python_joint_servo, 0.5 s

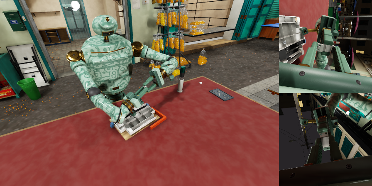R joints 66 -9 -16 46 151 -111 -61, 571 89 217, -36 89 30, -92 -29 -25, 17. L joints 68 55 -52 112 122 -41 -132, 564 108 219, 35 -90 -25, -16 -32 93, 36. Torso joints 199. Base. Camera 1128 -167 598, -77 31 -55, 40 91 -5
right.servo_j([1.158, -0.163, -0.284, 0.801, 2.632, -1.945, -1.058])
right.gripper.move(0.017)
left.servo_j([1.195, 0.965, -0.905, 1.952, 2.126, -0.714, -2.310])
left.gripper.move(0.036)
torso.move(0.199)
base.move(0.000, 0.000, 0.000)

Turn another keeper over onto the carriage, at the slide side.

right.servo_j([1.160, -0.165, -0.282, 0.793, 2.633, -1.945, -1.063])
right.gripper.move(0.000)
left.servo_j([1.192, 0.964, -0.902, 1.952, 2.128, -0.712, -2.316])
left.gripper.move(0.050)
